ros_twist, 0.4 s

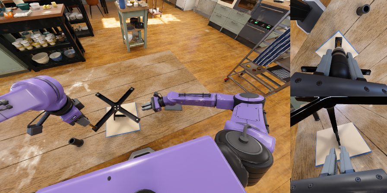R 429 -93 129, 16 88 -45, 98 -18 0, 13. L 340 205 332, 1 0 -100, 82 57 1, 34. Base. Camera 118 -19 746, 54 -15 -83, -27 -96 0

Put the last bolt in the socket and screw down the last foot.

right_twist: {linear: {x: 0.000, y: 0.000, z: 0.000}, angular: {x: 0.00, y: 0.00, z: 0.00}}
right_gripper: {position: 0.013}
left_twist: {linear: {x: -0.001, y: -0.001, z: -0.007}, angular: {x: 0.00, y: 0.00, z: 0.00}}
left_gripper: {position: 0.000}
cmd_vel: {linear: {x: 0.000, y: 0.000}, angular: {z: 0.000}}
